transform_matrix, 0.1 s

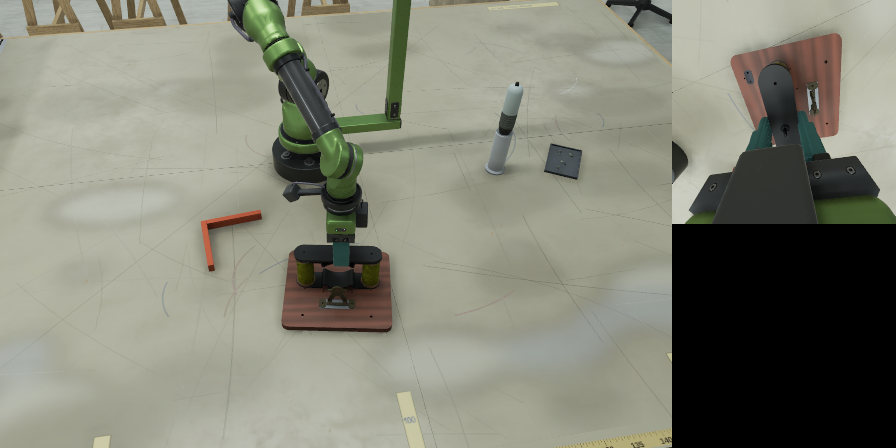R 393 21 863, 0 1 -100, 98 -19 0, 39. Camera 1078 -95 1652, -69 11 -72, 15 99 0
matrix: 0.188 0.982 -0.003 0.393 0.982 -0.188 0.008 0.021 0.007 -0.005 -1.000 0.863; gripper: 0.039

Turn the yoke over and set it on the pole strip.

matrix: 0.188 0.982 -0.004 0.393 0.982 -0.188 0.008 0.021 0.008 -0.005 -1.000 0.861; gripper: 0.056
